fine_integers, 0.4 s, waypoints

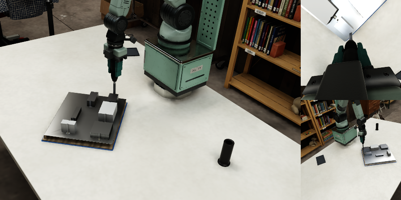R 316 -46 931, 1 0 -100, 15 -99 0, 33. Camera 1040 1033 1687, -54 -62 -57, -78 62 7
31592,-4623,93095,31326,2366,84,3301

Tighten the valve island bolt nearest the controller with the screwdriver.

32570,-3795,97551,31358,-1640,89,0
